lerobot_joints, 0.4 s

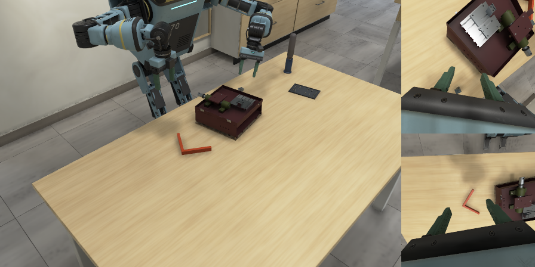R joints 124 70 -96 108 97 -95 27, 445 -392 1048, 0 0 -100, -18 98 0, 80. L joints 90 35 -76 101 -102 74 18, 505 80 928, 11 -36 -93, -72 -67 18, 60. Torso joints 458. Base. Camera 1433 -1169 1768, -56 55 -62, 71 71 0
{"right_j1.pos": 124.1, "right_j2.pos": 70.1, "right_j3.pos": -96.4, "right_j4.pos": 107.7, "right_j5.pos": 96.6, "right_j6.pos": -94.8, "right_j7.pos": 27.2, "right_grip.pos": 73, "left_j1.pos": 89.8, "left_j2.pos": 34.6, "left_j3.pos": -75.9, "left_j4.pos": 101.1, "left_j5.pos": -102.4, "left_j6.pos": 73.7, "left_j7.pos": 18.0, "left_grip.pos": 55, "t1.pos": 457.6, "forward.pos": 0.0, "left.pos": 0.0, "turn_left.pos": 0.0}

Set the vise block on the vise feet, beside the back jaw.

{"right_j1.pos": 124.2, "right_j2.pos": 70.1, "right_j3.pos": -96.4, "right_j4.pos": 107.7, "right_j5.pos": 96.6, "right_j6.pos": -94.9, "right_j7.pos": 27.3, "right_grip.pos": 73, "left_j1.pos": 90.9, "left_j2.pos": 35.7, "left_j3.pos": -76.8, "left_j4.pos": 103.3, "left_j5.pos": -102.9, "left_j6.pos": 77.8, "left_j7.pos": 23.2, "left_grip.pos": 55, "t1.pos": 457.6, "forward.pos": 0.0, "left.pos": 0.1, "turn_left.pos": 0.0}
